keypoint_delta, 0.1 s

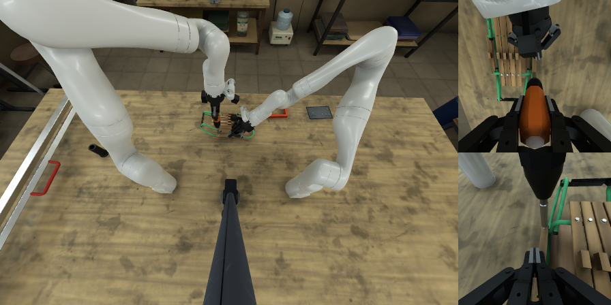R 10 733 438, -71 69 -15, -9 12 99, 1. L -59 568 448, -4 100 0, -4 0 -100, 33. Camera 803, 0 91 41, 100 0 0

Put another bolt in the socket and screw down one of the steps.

R500505501501501494500502504 L500501500500500510500500490
